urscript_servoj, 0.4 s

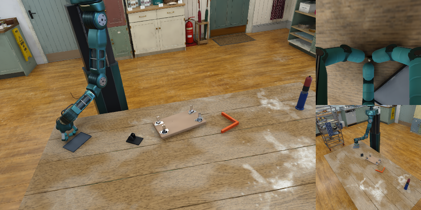R joints 63 11 65 -56 -79 -81, 130 -375 0, -21 -13 -97, 83 49 -25, 15, tips 0 -16 137, 14 8 136, -13 8 136. Torso joints 755. Base. Camera 1337 -311 870, -74 37 -56, 51 85 -11
servoj([1.1002, 0.2001, 1.1359, -0.9701, -1.3828, -1.4145])
rq_move(230)
set_thumb([0.000, -0.016, 0.137])
set_index([0.014, 0.008, 0.136])
set_middle([-0.013, 0.008, 0.136])
set_torso([0.755])
set_base([0.000, 0.000, 0.0000])

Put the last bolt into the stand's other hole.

servoj([1.1010, 0.2030, 1.1251, -0.9707, -1.3764, -1.4086])
rq_move(246)
set_thumb([0.000, -0.010, 0.137])
set_index([0.010, 0.006, 0.137])
set_middle([-0.009, 0.006, 0.137])
set_base([0.000, 0.000, 0.0004])
